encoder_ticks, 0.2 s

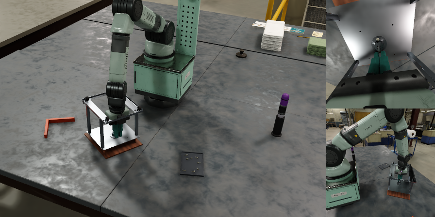R joints 3 53 6 107 -14 21 -45, 463 -19 60, 0 0 -100, -85 52 0, 6. Camera 1627 648 1026, -79 -31 -53, -39 92 4
2083,2647,2116,3264,1890,2286,1536,6

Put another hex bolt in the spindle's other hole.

2083,2649,2115,3264,1890,2284,1536,7
